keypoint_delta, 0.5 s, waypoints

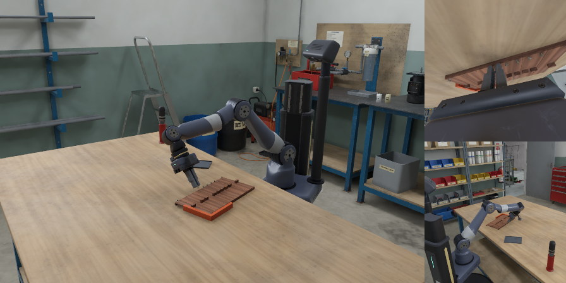R -65 626 1417, 45 82 -35, 61 -1 79, 6. Base. Camera 660, 0 30 95, 100 0 0

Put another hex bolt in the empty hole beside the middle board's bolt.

R506504497502501503496501496 B500500500
